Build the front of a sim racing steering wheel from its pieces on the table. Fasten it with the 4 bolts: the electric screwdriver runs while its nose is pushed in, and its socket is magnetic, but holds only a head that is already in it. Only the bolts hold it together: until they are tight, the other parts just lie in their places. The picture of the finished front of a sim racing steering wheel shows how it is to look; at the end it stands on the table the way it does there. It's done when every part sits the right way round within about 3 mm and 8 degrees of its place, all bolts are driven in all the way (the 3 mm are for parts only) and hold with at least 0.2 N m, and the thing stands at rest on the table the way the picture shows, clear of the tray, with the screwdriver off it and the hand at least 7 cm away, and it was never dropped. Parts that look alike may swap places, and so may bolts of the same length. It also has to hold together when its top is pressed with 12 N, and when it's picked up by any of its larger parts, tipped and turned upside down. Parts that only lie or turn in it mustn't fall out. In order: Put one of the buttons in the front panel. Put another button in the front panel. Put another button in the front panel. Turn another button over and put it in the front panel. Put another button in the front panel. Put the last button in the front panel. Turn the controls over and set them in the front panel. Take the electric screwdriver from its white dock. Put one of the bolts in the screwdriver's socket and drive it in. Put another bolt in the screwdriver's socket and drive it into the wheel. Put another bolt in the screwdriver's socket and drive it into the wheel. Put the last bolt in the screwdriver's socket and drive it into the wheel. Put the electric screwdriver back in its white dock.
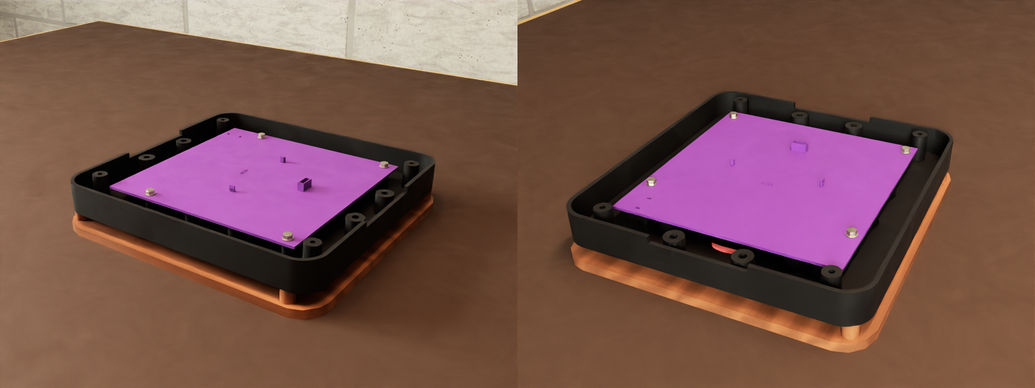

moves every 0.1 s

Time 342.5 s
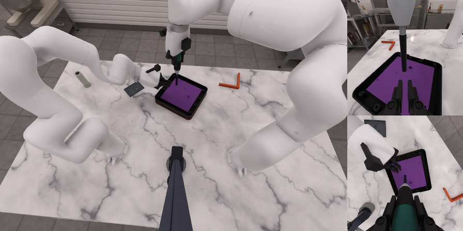C564 R502624383499600499573501568034e571560302 L487666383591541494492502400010e394568325

R503499494 L467491506505502506500
R506501487 L471495505507503508500
R510503479 L474501507510504511500
R514504470 L478504507511505513500
R517505463 L479504507511505514500e522492485
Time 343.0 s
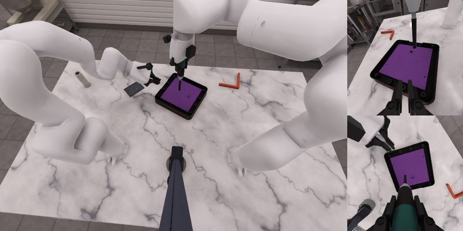C564 R508624372499600500573501568034e577556293 L475663386581558496484515402010e407558313

R519507460 L479505507511505513500
R520510459e517499459 L477505508511506514500
R517512464 L478504507511507515500
R512515472 L478503508511507515500
R509517481 L479504507510507514500
